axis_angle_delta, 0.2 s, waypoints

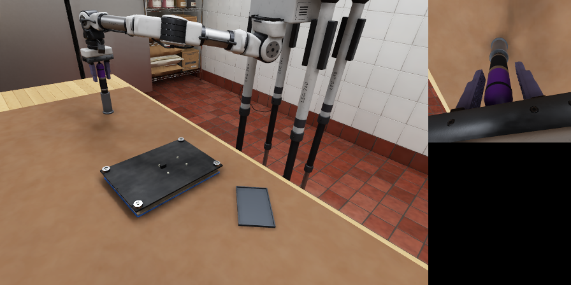R 719 -465 163, -1 1 -100, 99 11 -1, 48. Base. Camera 1101 641 529, -59 -61 -52, -74 67 6

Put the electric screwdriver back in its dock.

position: -0.1 -0.1 1.5
base: 0.0 0.0 0.0
